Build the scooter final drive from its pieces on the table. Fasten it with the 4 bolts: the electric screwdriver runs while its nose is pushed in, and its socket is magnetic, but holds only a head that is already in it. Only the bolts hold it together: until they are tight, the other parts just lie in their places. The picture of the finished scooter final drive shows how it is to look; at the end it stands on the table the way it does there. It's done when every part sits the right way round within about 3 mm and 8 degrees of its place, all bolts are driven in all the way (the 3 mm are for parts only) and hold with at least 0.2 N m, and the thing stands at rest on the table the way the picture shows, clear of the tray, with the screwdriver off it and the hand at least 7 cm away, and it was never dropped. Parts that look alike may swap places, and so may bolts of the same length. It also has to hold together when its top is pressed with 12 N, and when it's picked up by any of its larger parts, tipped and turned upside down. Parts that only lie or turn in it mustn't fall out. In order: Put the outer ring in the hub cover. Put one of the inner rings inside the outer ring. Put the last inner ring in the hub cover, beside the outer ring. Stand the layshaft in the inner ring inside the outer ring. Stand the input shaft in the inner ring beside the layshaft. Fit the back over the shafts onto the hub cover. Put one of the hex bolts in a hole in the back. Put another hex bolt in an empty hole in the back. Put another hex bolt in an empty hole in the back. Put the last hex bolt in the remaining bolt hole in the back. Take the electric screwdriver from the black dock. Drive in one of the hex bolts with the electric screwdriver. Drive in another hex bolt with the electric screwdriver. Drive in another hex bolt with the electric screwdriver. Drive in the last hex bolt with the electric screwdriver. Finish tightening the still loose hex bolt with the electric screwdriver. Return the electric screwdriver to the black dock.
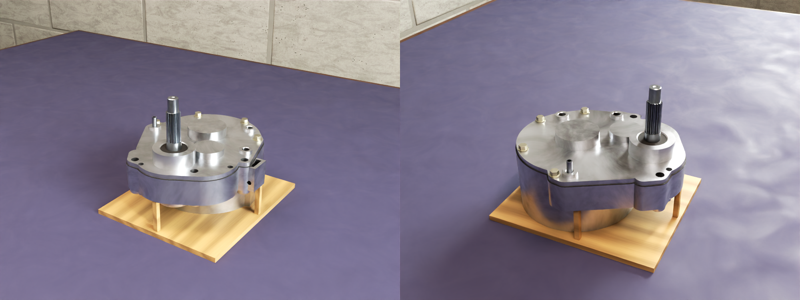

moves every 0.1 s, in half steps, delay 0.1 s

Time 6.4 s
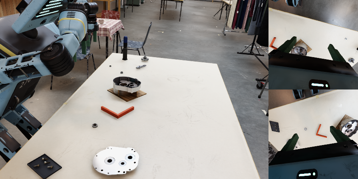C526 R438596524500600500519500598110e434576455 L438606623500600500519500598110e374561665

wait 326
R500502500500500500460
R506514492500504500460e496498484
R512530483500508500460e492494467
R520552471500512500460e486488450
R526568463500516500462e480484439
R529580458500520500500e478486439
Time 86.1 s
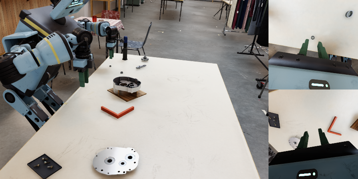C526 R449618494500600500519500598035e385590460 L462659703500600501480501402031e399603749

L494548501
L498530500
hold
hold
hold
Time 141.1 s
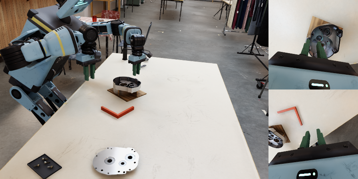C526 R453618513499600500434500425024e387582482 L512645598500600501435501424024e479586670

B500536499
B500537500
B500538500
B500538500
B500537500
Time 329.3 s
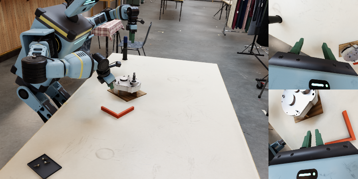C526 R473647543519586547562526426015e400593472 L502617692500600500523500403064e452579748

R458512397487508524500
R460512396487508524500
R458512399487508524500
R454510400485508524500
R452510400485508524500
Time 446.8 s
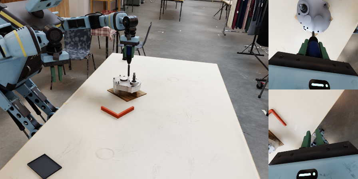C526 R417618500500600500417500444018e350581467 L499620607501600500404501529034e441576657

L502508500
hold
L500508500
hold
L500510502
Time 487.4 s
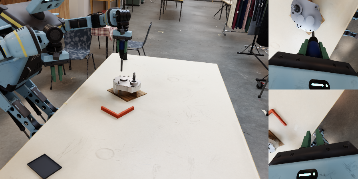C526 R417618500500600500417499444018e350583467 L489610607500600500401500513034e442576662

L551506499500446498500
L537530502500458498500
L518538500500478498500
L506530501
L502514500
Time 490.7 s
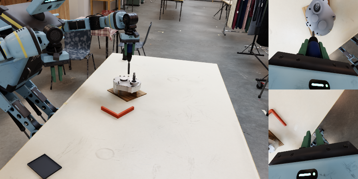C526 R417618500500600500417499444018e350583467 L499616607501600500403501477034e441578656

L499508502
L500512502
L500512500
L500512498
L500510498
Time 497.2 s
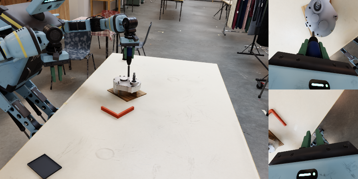C526 R417618500500600500417500444018e350583467 L499622607501600500403501477034e442582658

hold
hold
hold
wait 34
L501510498
L502496500
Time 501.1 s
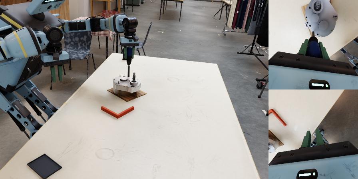C526 R417618500500600500417500444018e350583467 L499622607501600500403501477034e442582658

L502478500
L500458508500498500500
L499434521500496500500
L495442548500490500500
L493462578500484500500
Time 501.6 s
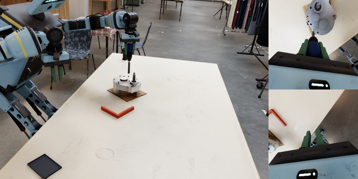C526 R417618500500600500417500444018e350583467 L499612610501600500403501475034e442576661

L494480598498480500500
L494486606498478500500
L492490607500478500500e489488603
L491492605500478502500
L492492607500478502500
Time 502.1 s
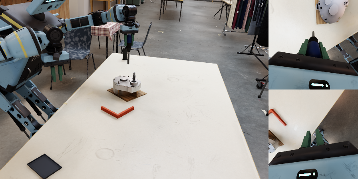C526 R417618500499600500417499444018e351584467 L497608637501600500410501456034e441575689

L492492607500478500500e476496583
Re498496500 L492494607500478500500e469486579
L493492604500478500500
L495490602500480500500
L495492602500480500500
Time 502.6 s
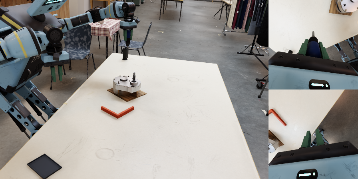C526 R417618500500600500417500444018e350583467 L495606668501600500422501437034e433574710

L495492604500478502500
L493490604500478502500e470498550
Re500500500 L493490602502478500500
L495494602502478500500e469500542
Re502508500 L493500604500478500500
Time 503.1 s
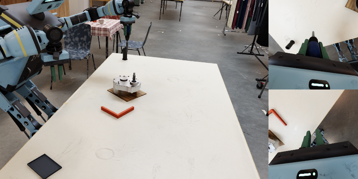C526 R417619500499600500417499444018e350582467 L493605694501600500435501424034e425575723

L493488604500480498500e469496536
Re502510500 L488496607500478502500
L493482604500478500500e478492519
Re502506500 L492492607502478500500
L495488604501480498500
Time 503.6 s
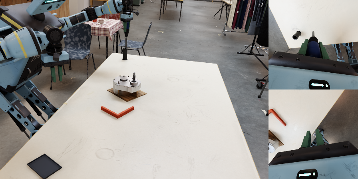C526 R417618500500600500417500444018e350583467 L491602723501600500452500412034e418575730

L491498605500478500500
L493494602500478500500
L494510588502482500500
L498528562502488500500
L500538537502492500500
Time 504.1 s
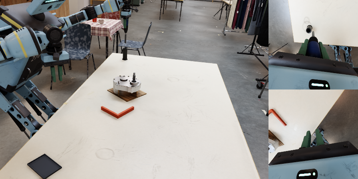C526 R417618500500600500417499444018e350583467 L489605751501600500470500405034e418575730

L502538518
L501526506
hold
hold
hold
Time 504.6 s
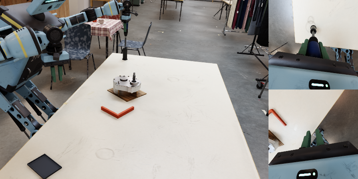C526 R417618500500600500417499444018e350583467 L489611753501600501472501404034e417578732

hold
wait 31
L500500500
L498514499
L496530499
L496546501
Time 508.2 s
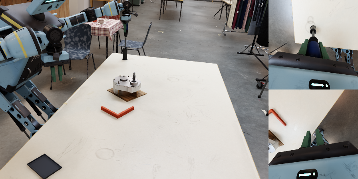C526 R417618500500600500417499444018e350583467 L489614753501600501472501404034e416580734

L498556500
L500560500
L500560502
L499556502e492516510
L499552502
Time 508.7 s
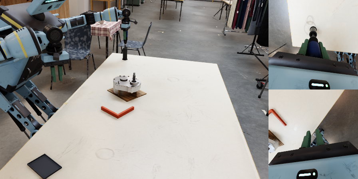C526 R417618500500600500417500444018e350583467 L489632753501600501472501404034e413587737

L500542498
L500530498
L500518500
L500514500
L500508500
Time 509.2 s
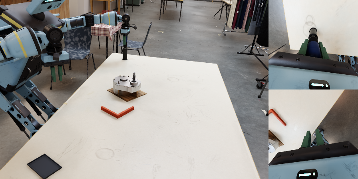C526 R417618500500600500417499444018e350583467 L489639753501600501472501404034e412589738

hold
hold
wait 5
L500500500500500500522
hold
hold
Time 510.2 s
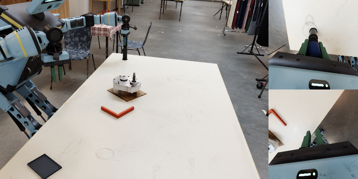C526 R417618500500600500417499444018e350583467 L489640753501600501472501404041e412590738

hold
L500496500
L500480500
L500458500
L498432500
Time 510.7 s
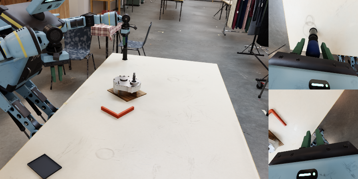C526 R417618500500600500417499444018e350583467 L489635753501600500472501404056e413588738

L496416501
L498412500
L500418500
L502438500
L502460500
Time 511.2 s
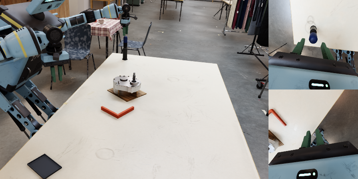C526 R417618500500600500417499444018e350583467 L488614753501600500472501404056e416580734

L502482500
L500496500
hold
hold
hold
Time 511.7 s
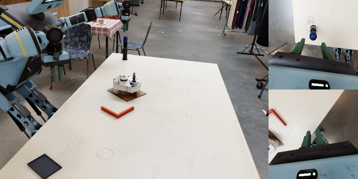C526 R417618500500600500417499444018e350583467 L489611753501600501472501404056e417579733

hold
hold
hold
hold
hold
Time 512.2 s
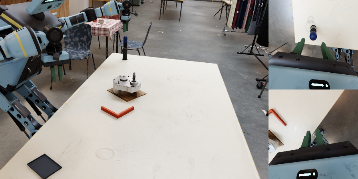C526 R417618500500600500417499444018e350583467 L489611753501600501472501404056e417579733

done
